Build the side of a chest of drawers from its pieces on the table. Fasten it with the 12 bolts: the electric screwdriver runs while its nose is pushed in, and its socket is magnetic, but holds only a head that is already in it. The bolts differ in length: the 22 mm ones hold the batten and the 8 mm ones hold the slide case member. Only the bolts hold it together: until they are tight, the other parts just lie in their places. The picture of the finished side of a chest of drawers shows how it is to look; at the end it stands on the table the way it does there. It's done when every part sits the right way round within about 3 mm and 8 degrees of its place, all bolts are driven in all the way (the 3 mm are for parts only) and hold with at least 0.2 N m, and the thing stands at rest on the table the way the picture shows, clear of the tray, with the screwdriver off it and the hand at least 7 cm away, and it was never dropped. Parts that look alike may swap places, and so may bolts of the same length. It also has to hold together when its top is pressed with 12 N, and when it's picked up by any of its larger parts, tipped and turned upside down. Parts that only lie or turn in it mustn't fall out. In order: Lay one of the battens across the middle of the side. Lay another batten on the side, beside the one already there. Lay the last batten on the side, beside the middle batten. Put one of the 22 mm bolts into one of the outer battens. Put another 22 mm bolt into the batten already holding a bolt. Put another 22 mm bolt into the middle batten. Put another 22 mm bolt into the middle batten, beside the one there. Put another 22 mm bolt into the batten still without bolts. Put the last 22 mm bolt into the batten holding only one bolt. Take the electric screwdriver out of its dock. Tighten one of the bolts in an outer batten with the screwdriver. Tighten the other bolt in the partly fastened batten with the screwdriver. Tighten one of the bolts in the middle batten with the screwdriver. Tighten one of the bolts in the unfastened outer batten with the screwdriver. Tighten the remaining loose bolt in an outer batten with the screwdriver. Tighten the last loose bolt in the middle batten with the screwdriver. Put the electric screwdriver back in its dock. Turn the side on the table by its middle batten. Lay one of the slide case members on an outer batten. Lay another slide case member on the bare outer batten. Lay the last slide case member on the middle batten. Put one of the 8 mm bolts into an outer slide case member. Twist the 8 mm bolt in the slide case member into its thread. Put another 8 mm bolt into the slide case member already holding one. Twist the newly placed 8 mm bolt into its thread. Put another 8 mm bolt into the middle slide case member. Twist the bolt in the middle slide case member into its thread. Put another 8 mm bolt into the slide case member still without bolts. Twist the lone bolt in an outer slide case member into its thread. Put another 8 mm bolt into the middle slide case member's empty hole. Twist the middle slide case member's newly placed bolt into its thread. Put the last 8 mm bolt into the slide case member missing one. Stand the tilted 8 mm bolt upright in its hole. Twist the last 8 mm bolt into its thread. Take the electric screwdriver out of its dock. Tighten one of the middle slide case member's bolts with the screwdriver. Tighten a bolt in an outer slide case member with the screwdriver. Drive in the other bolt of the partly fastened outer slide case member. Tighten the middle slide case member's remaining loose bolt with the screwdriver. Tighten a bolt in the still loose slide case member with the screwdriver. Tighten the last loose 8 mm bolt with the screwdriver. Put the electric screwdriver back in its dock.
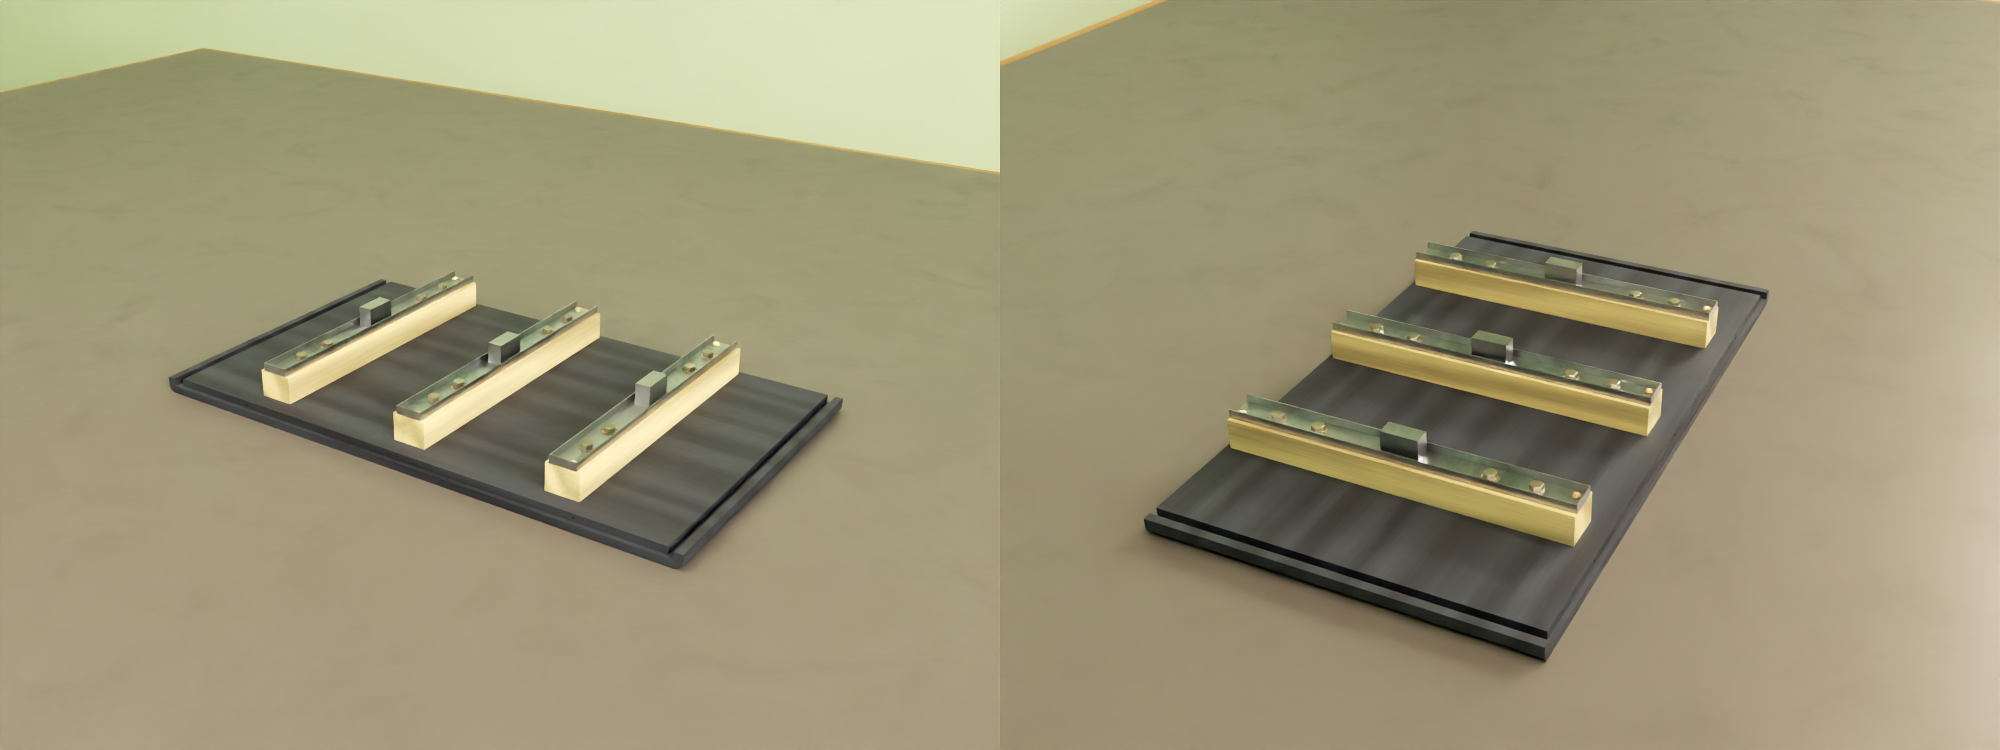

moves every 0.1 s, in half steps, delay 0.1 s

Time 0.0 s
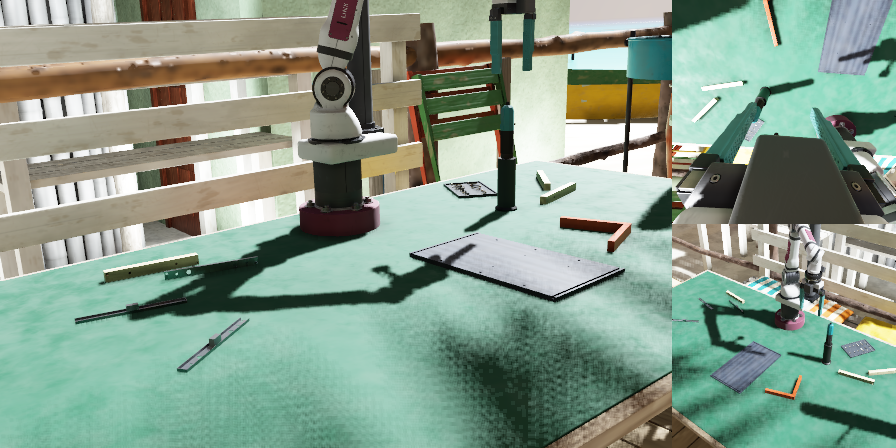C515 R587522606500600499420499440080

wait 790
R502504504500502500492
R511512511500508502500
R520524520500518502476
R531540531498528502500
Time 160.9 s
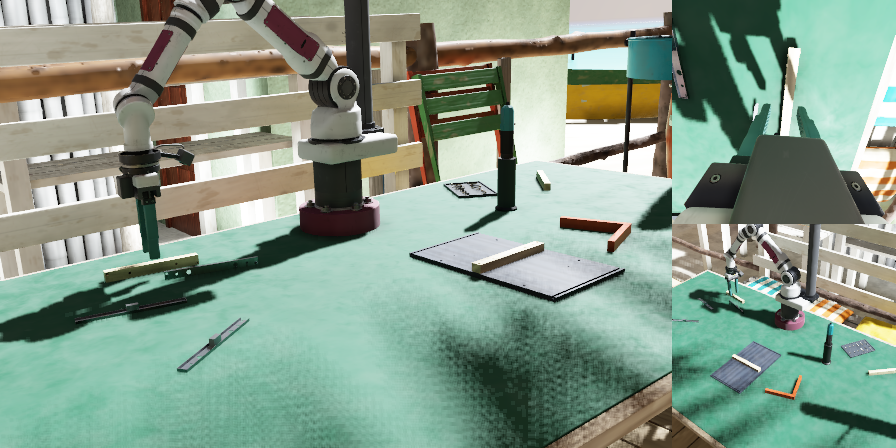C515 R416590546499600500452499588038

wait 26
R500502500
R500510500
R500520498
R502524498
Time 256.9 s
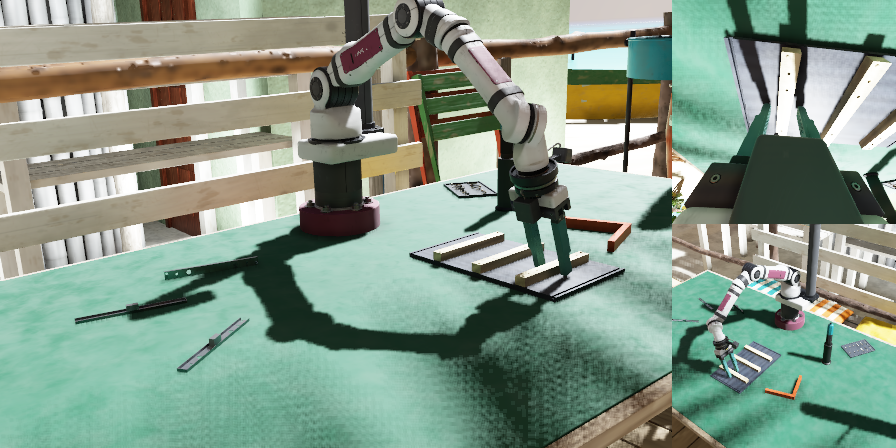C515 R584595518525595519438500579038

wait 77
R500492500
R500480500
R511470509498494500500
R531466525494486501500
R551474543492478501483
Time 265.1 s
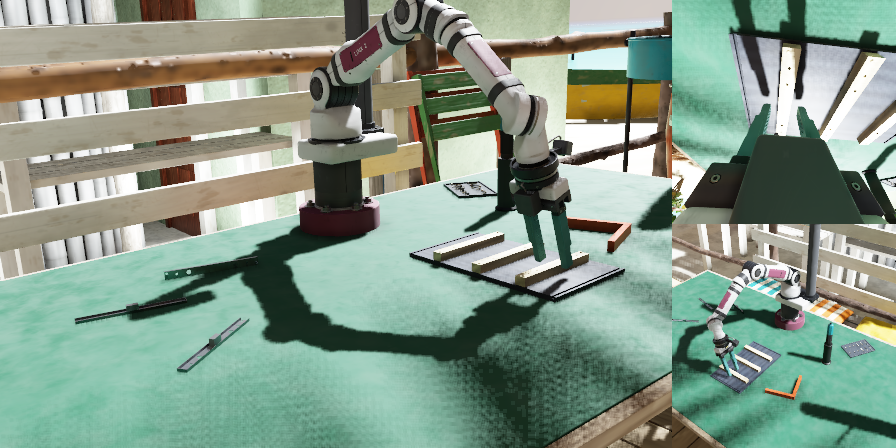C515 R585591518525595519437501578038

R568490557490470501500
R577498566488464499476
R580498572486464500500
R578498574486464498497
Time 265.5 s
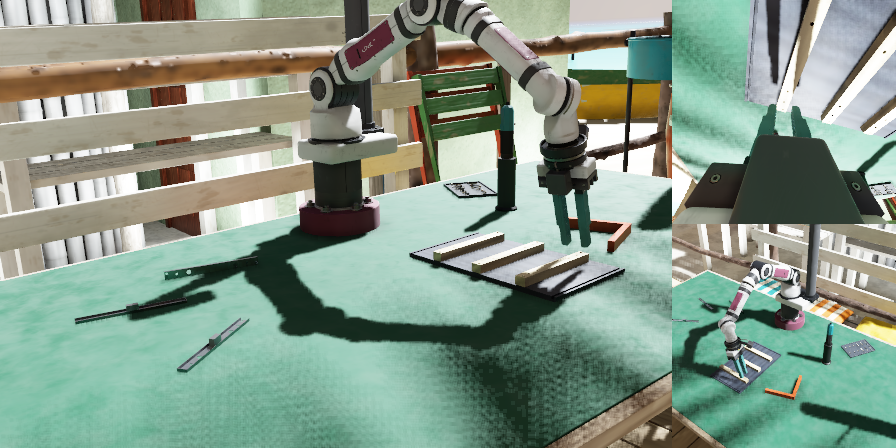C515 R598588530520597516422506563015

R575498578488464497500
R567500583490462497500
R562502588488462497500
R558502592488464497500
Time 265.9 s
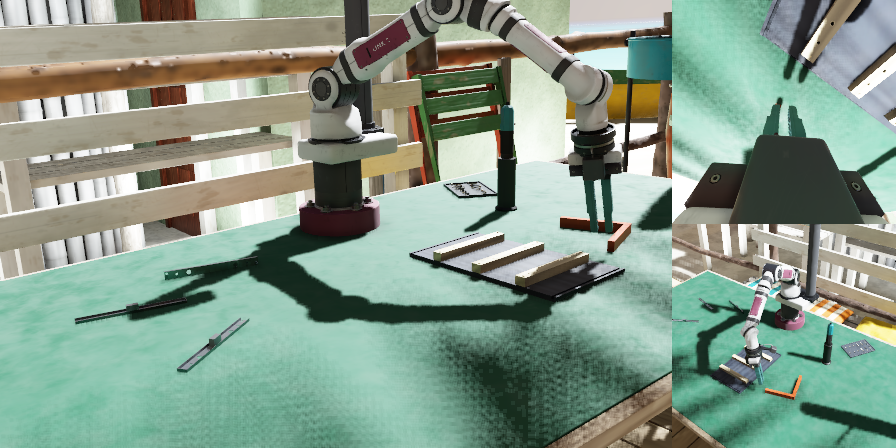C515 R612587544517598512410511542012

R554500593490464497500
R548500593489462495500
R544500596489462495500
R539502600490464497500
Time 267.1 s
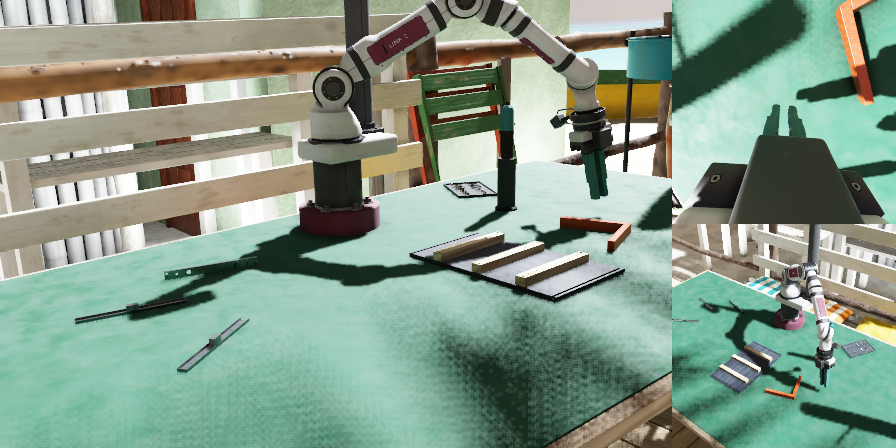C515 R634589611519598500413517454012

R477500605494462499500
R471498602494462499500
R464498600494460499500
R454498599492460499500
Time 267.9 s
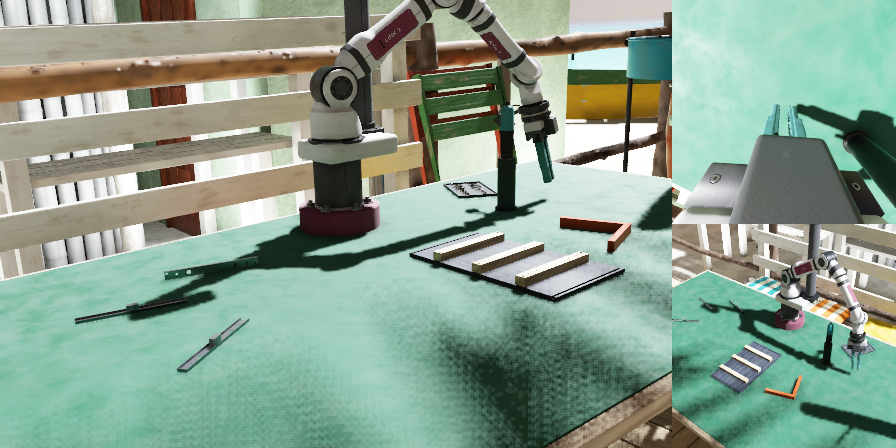C515 R620588653523597498449510414012

R428502578494460501500
R422502575494460501500
R415504571494460503500
R413504568494460503500
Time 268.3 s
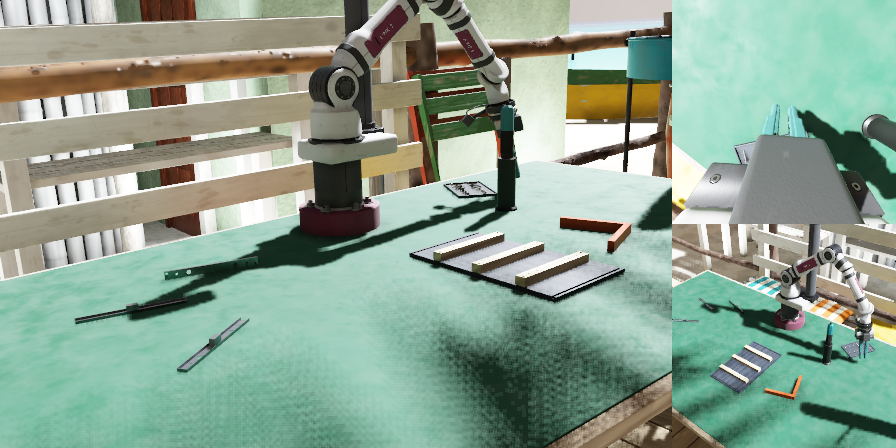C515 R603589672524597500481505402012

R414504560494460503500
R425506550496464502500
R442514536498474502500
R462520520498484502500
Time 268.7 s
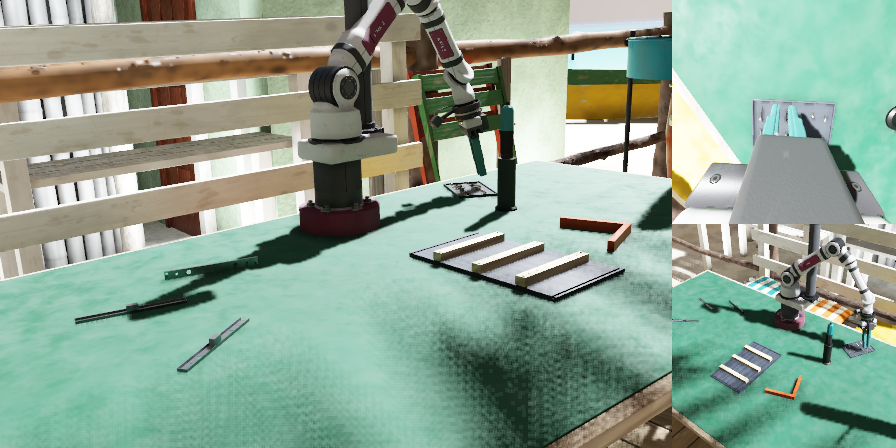C515 R586590685523597503510500400012

R481526506
R494522499
R500512498
hold
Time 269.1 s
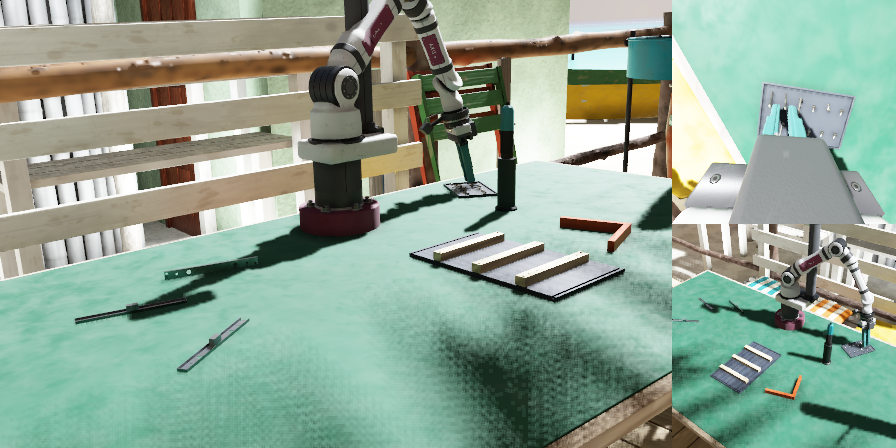C515 R581594688522597503517499401012

R500500500
hold
hold
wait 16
R498504498500498500500
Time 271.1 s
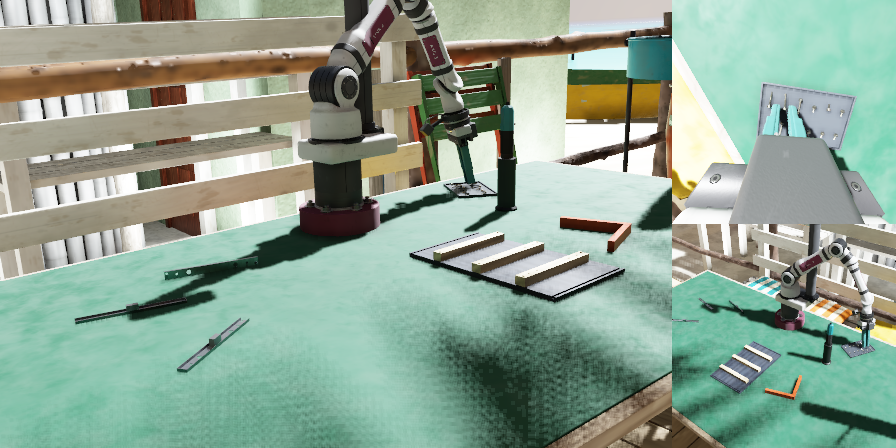C515 R581595688522597503517500401012

R498510496500496500500
R500512498
R500508500
R500504500
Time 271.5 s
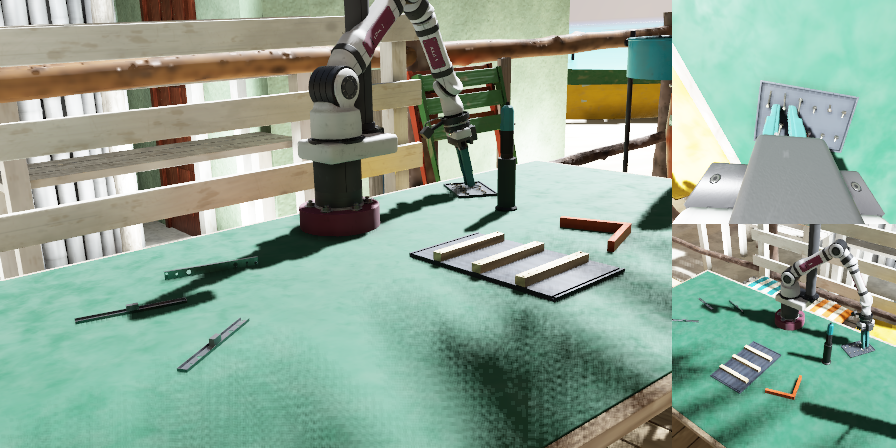C515 R581597687522598504518500402012

hold
hold
R500500500500500500488
hold
hold
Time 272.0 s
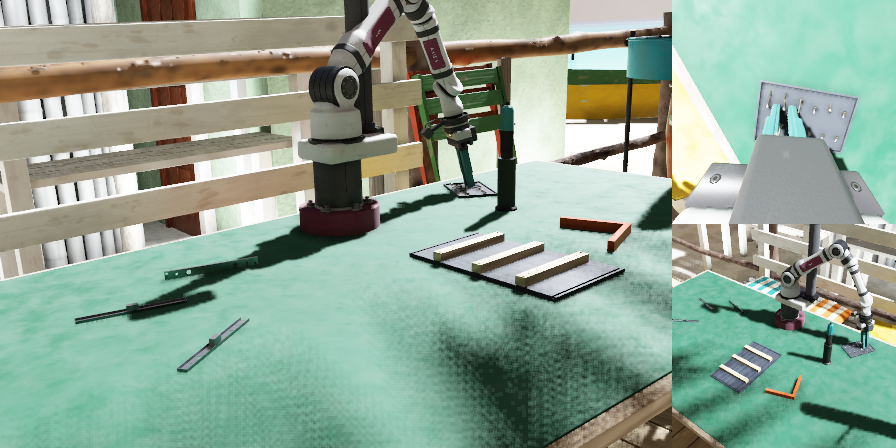C515 R581597687522598504518500402007

hold
hold
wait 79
R502492500
R502476500
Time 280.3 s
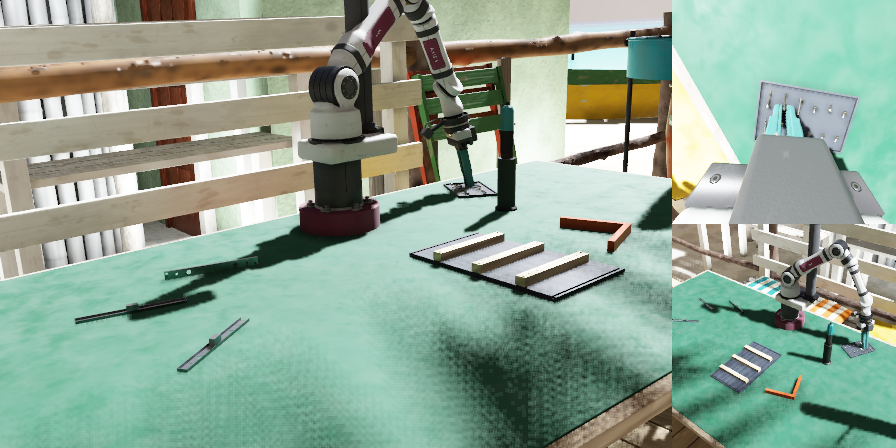C515 R581597687522598504518500402006

R515464488496498502500
R537462470490492505500
R557466452487488509500
R572474440483484512500
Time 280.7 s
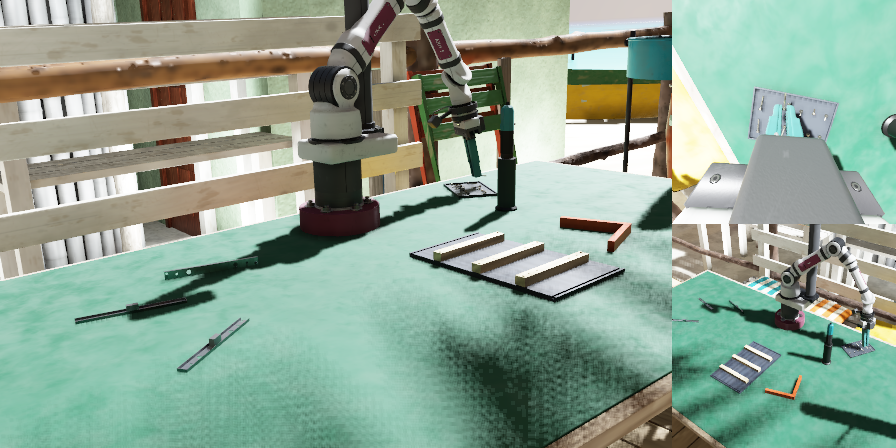C515 R584590684520598502521497402006

R581480433479482512500
R583480427477482513500
R578480421477482513500
R574480418477482513500
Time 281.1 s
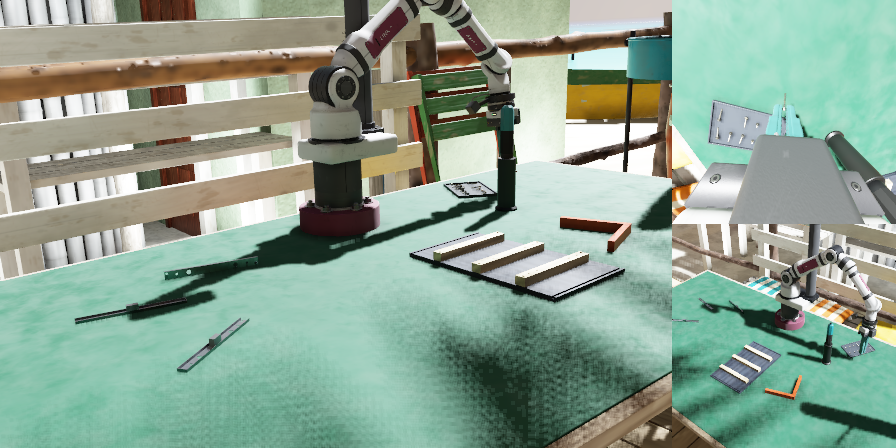C515 R600585670510599491534488407006

R571482414477482513500
R567482410477480514500
R560482407477480514500
R558480405477480513500
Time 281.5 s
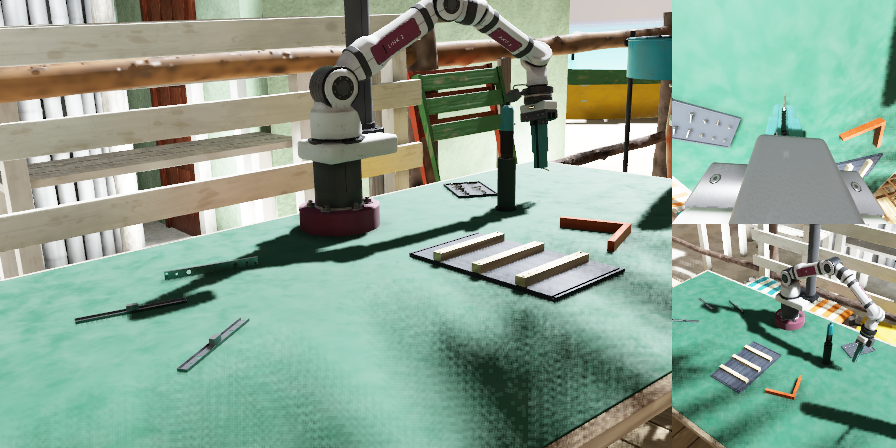C515 R617580650500597475550479416006

R554480402475480513500
R547484398475480515500
R539488395475480515500
R533488392475480515500
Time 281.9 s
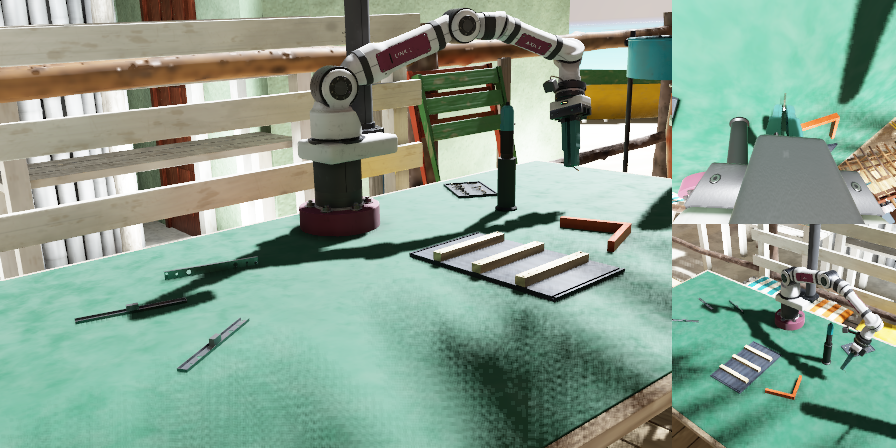C515 R627576629494592460564473428006

R524488391475478515500
R518490389473478515500
R512494388473480515500
R504496391475480515500
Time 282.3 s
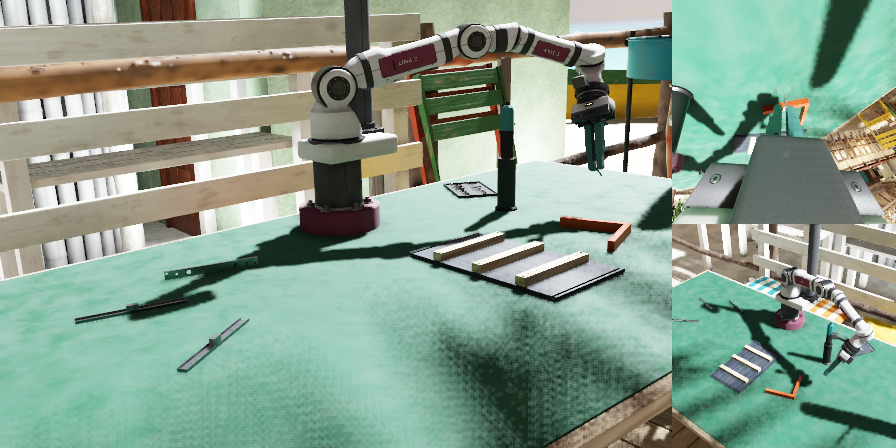C515 R632574606491583445577471443006

R496498392475480515500
R490498390475480515500
R484500391477480514500
R475500394477480514500
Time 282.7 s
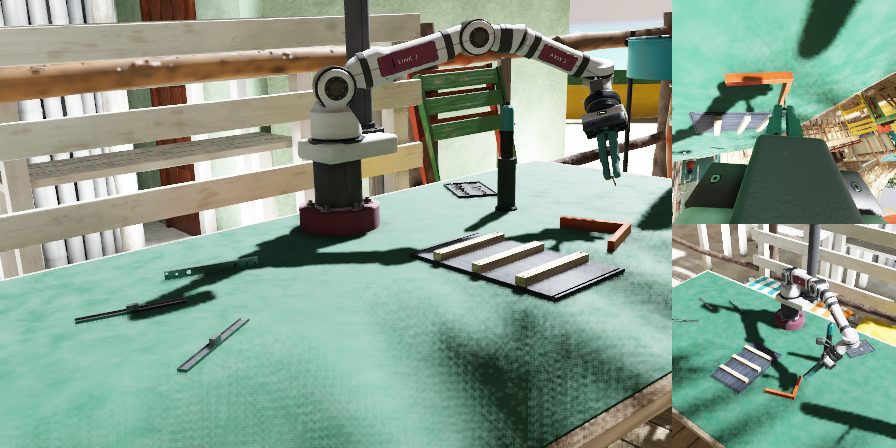C515 R631573583491572431587472460006

R467502399478480516500
R462506404478482516500
R456508408477482514500
R450508413477482514500
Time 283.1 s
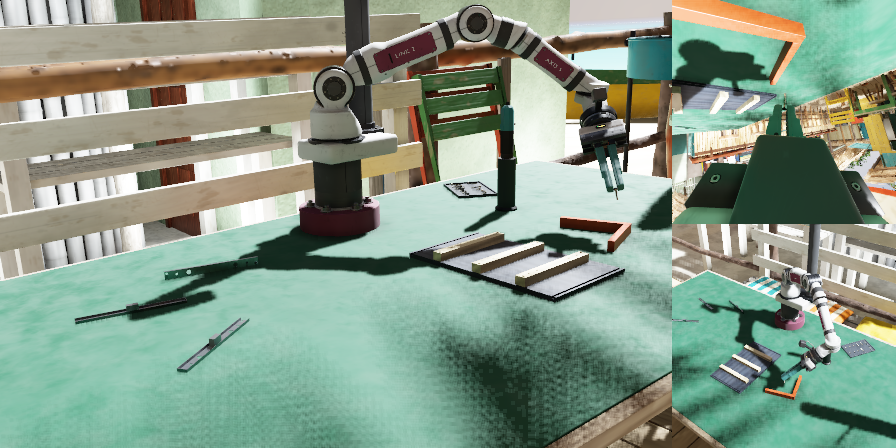C515 R624574564493561421594477474006

R445510415479482514500
R441512418479482514500
R437512420479482514500
R435510422481482514500
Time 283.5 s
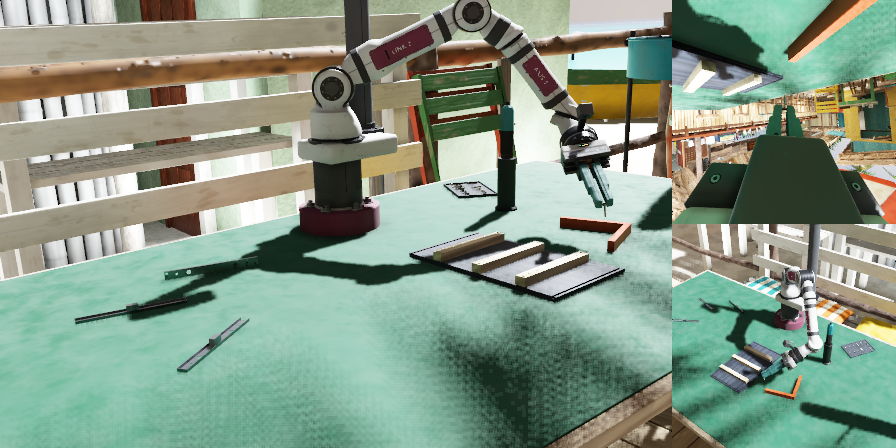C515 R613576545499548412598485490006

R432510427481484514500
R430510431481486514500
R437516442483488512500
R453526457489490509500
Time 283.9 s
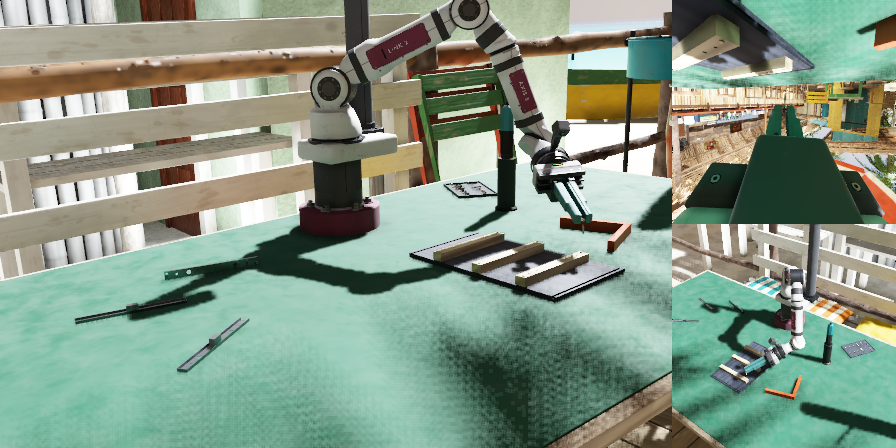C515 R599578529505536407600495504006

R471530475492494505500
R487528491
R498520500
R500510500
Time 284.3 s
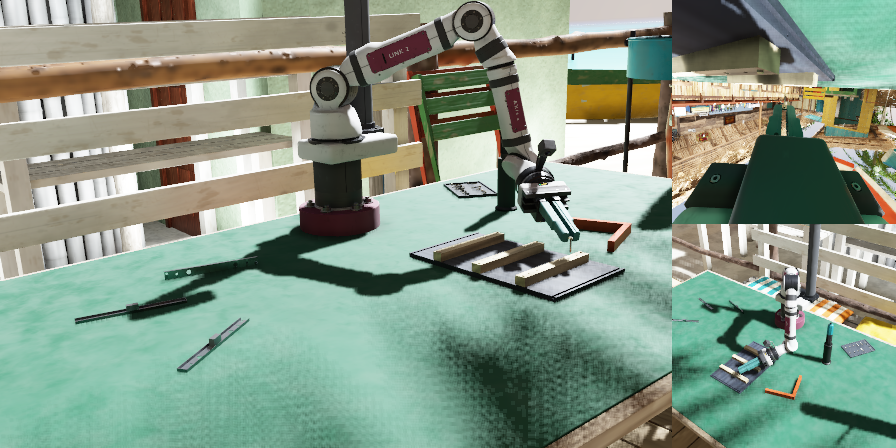C515 R592584523508530405600499509006

hold
hold
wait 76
R500502502
R500504502
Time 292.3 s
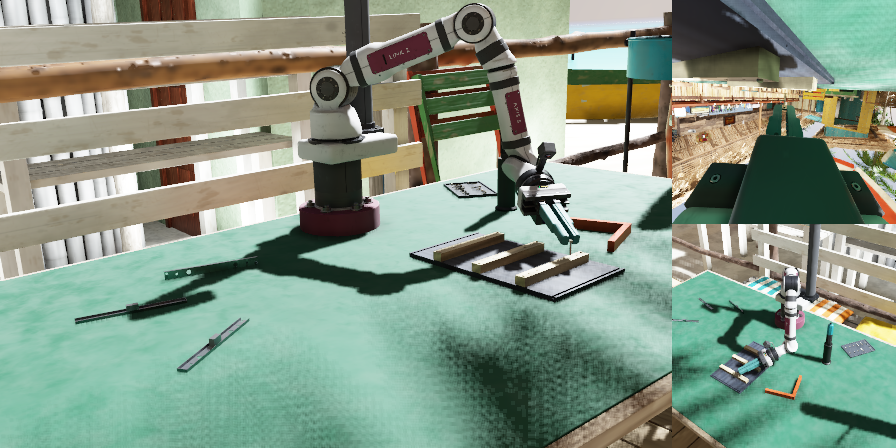C515 R592584523509530405600499509006

R500506502
R498504502
R498502502
hold
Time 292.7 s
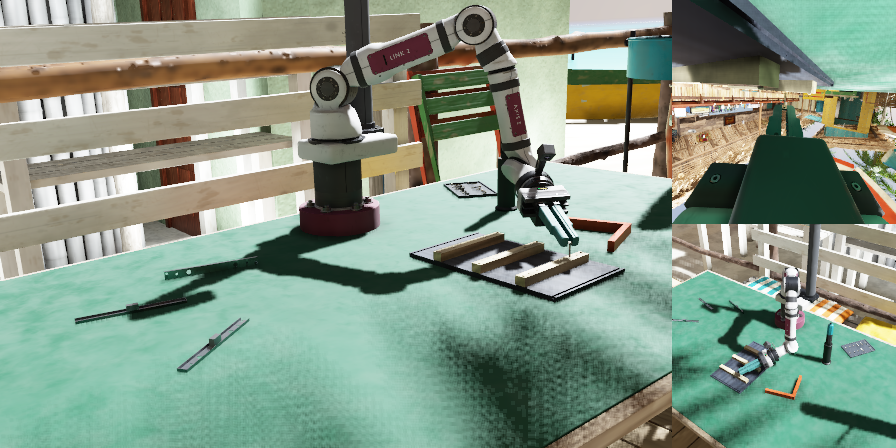C515 R592585523509530405600499509006

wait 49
R500502500
R502504498
R502504498
hold
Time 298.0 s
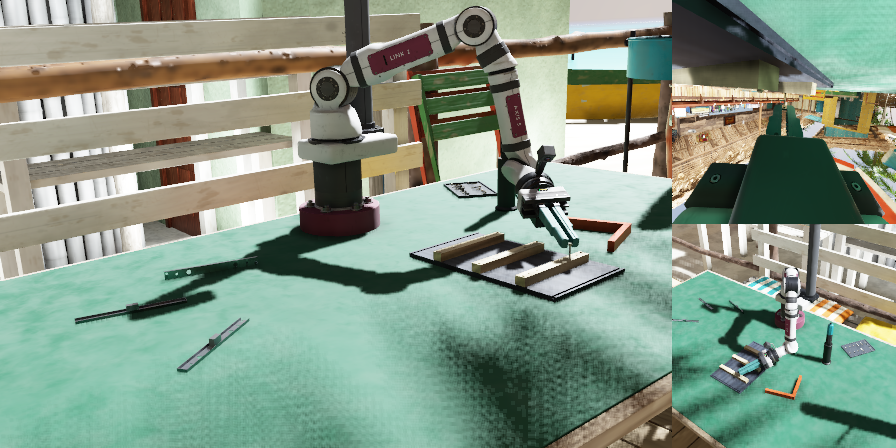C515 R592586523508530405600499509006

R500502500
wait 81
R500500500
R500498500
R500496500
hold
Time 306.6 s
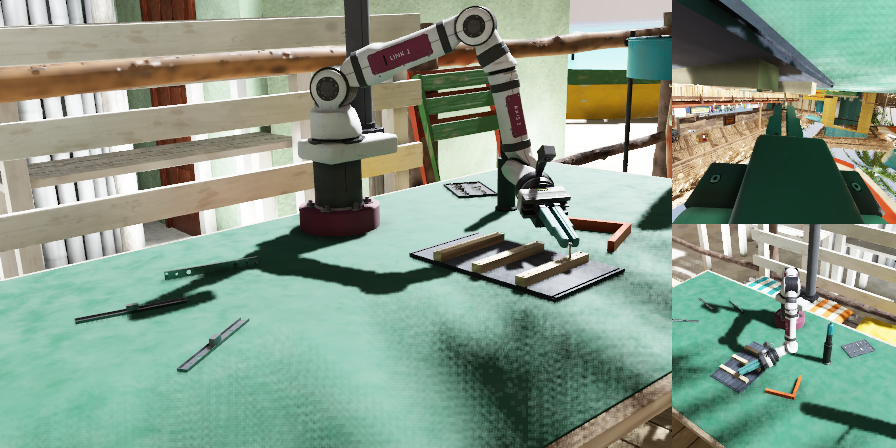C515 R592586523509530405600499509006

R500498502
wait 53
R498502500
R496506500
hold
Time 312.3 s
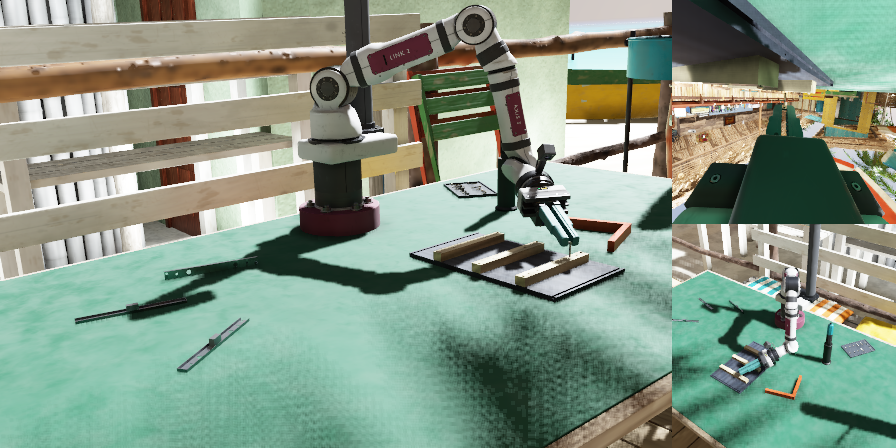C515 R592585524509530405600499509006

hold
hold
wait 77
R500502500
R502506500
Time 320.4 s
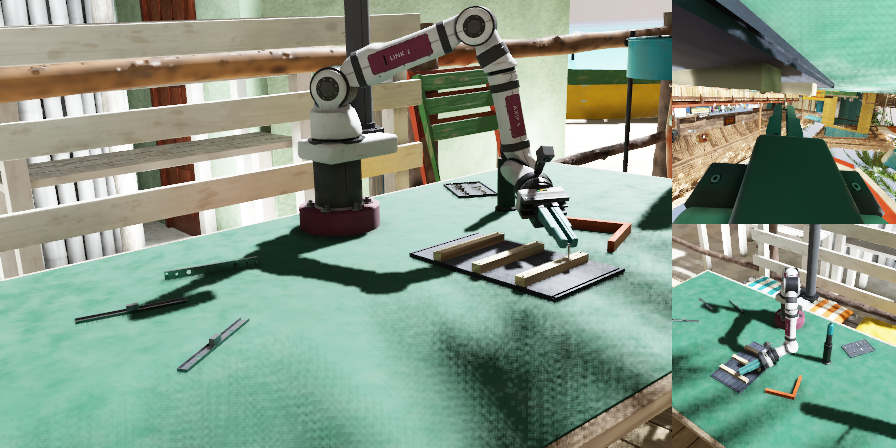C515 R591586524509530405600499509006

R502508500
hold
R500502500500500500514
R500500500500500502505
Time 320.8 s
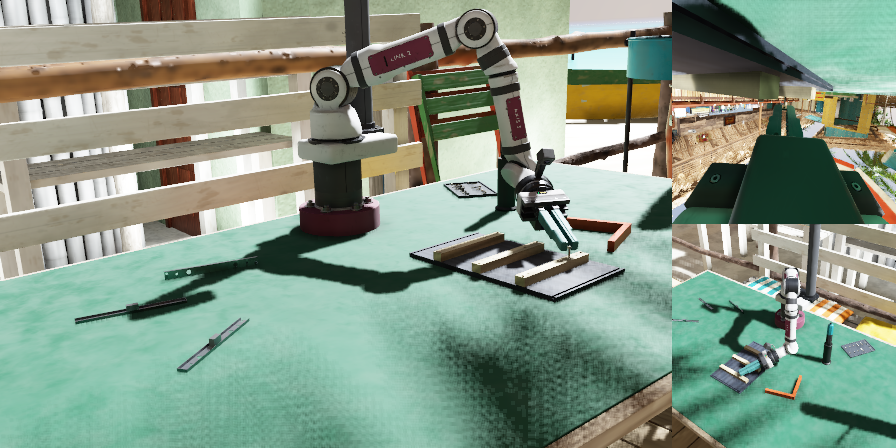C515 R592587524508530405600499509006

hold
hold
hold
hold
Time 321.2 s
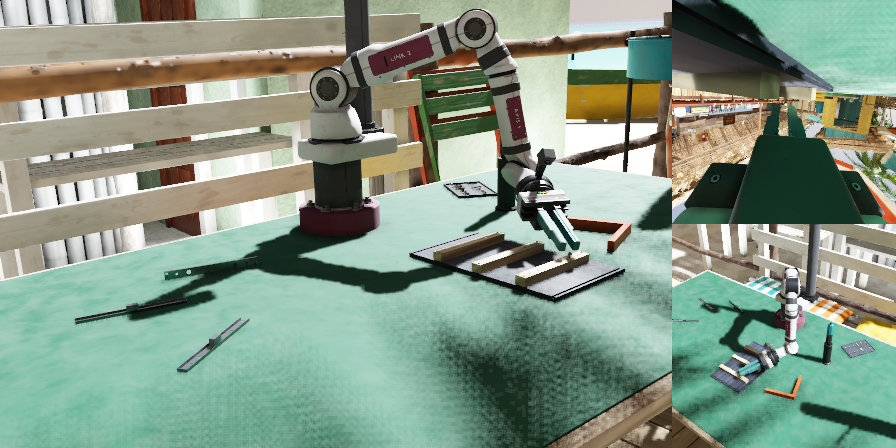C515 R592587524508530405600500509011

hold
hold
hold
hold
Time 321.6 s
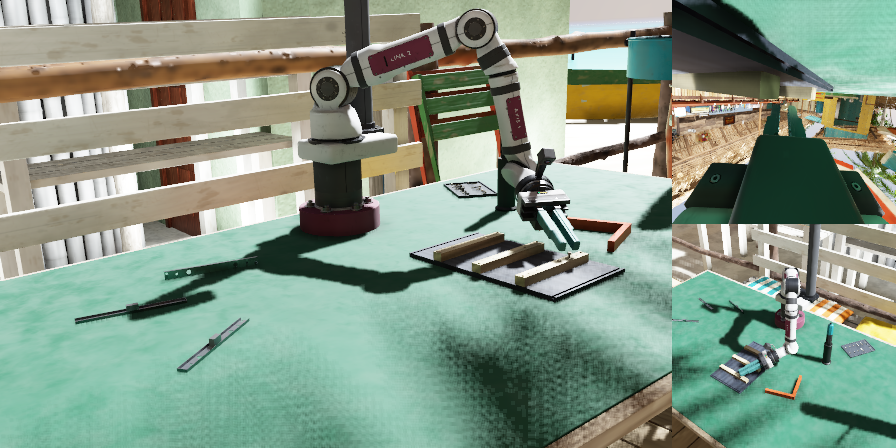C515 R592587524508530405600500509011

hold
hold
hold
hold
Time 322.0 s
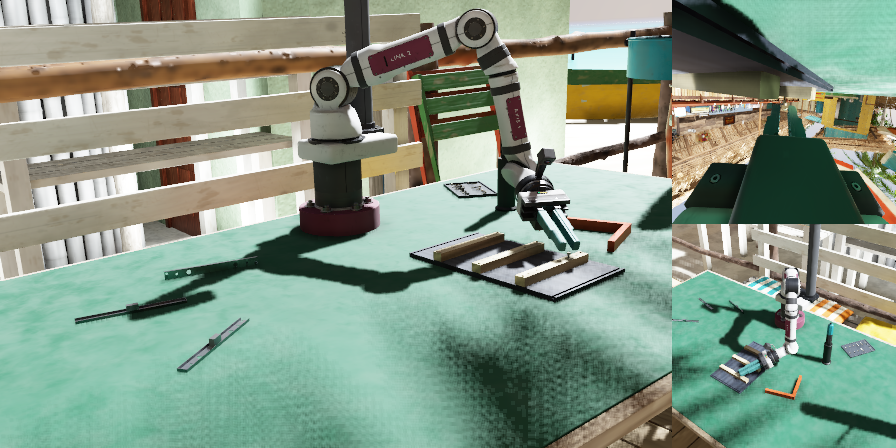C515 R592587524508530405600500509011

hold
hold
hold
hold
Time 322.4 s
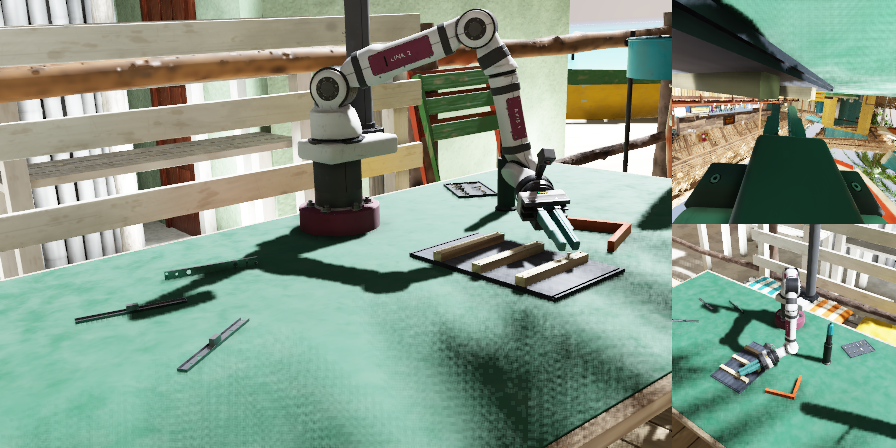C515 R592587524508530405600500509011

hold
hold
hold
hold
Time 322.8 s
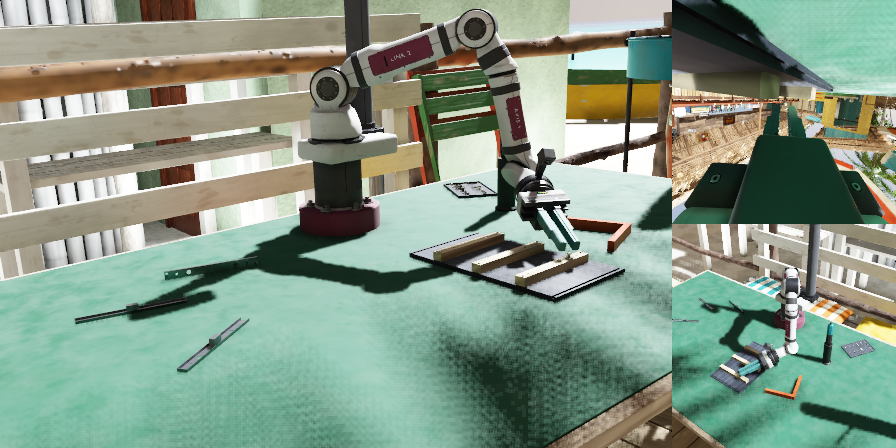C515 R592587524508530405600500509011

hold
hold
hold
hold
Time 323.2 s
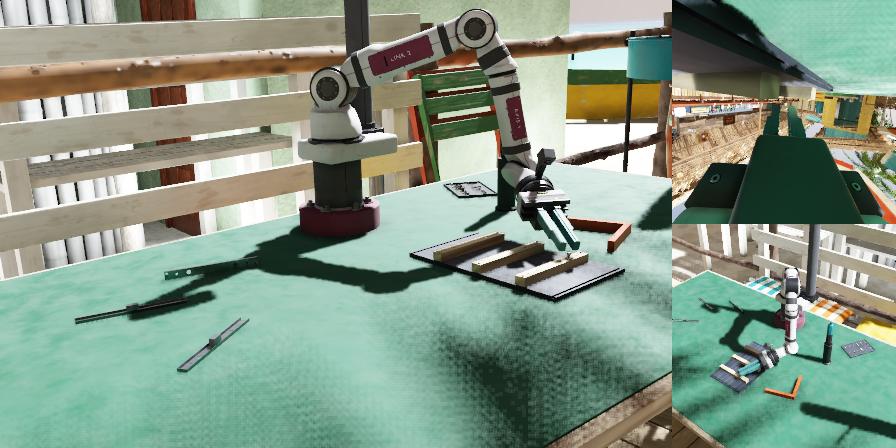C515 R592587524508530405600500509011

hold
hold
hold
hold
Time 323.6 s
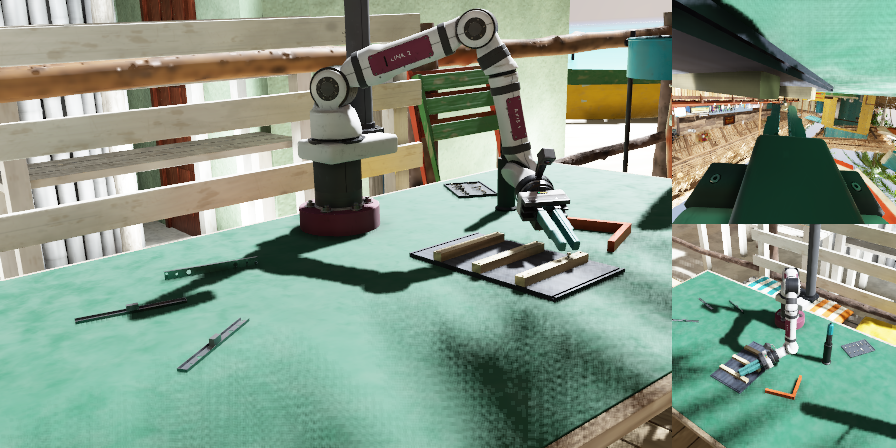C515 R592587524508530405600500509011

hold
hold
hold
hold
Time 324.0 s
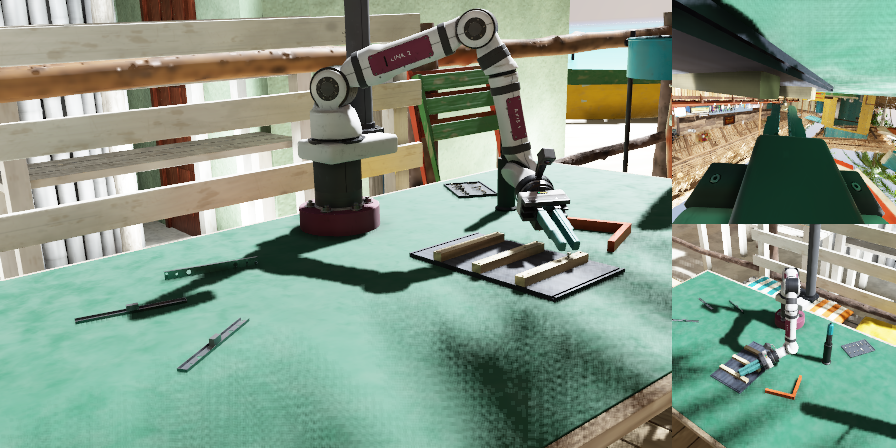C515 R592587524508530405600500509011

hold
hold
hold
hold
